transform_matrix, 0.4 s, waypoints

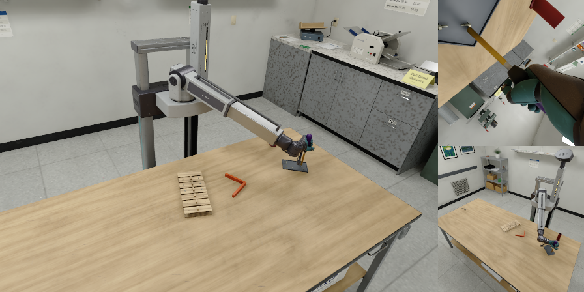R 683 548 904, 33 94 -11, -93 30 -22, 0, tips 36 65 102, 19 31 74, 5 29 74, -8 26 68, -20 28 67. Base. Camera 1591 -749 1815, -69 47 -55, 53 85 6
matrix: 0.170 -0.928 0.333 0.683 -0.171 0.305 0.937 0.548 -0.970 -0.216 -0.107 0.904; gripper: 0.000; thumb: 0.036 0.065 0.102; index: 0.019 0.031 0.074; middle: 0.005 0.029 0.074; ring: -0.008 0.026 0.068; little: -0.020 0.028 0.067
base: 0.000 0.000 0.000

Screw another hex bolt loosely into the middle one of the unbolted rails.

matrix: 0.168 -0.928 0.333 0.680 -0.177 0.304 0.936 0.536 -0.970 -0.216 -0.113 0.903; thumb: 0.034 0.068 0.100; index: 0.020 0.031 0.068; ring: -0.008 0.027 0.063; little: -0.017 0.028 0.053
